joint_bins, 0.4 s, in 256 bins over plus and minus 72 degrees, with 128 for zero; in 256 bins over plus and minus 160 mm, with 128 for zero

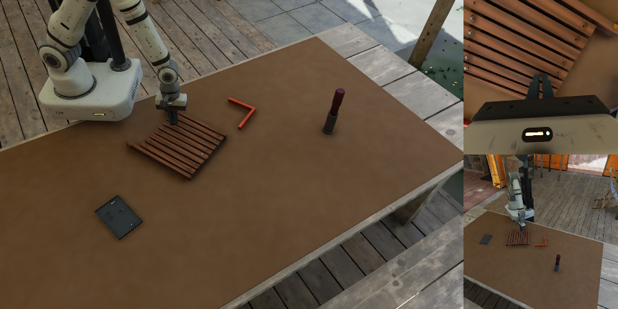R joints -79 32 127 -20 21 99, 169 400 829, 13 -1 -99, -1 -100 1, 6. Torso joints 495. Base. Camera 1133 662 1849, -62 -2 -78, -4 100 1

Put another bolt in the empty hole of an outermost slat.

102 128 133 83 135 186 0 128 128 128 128
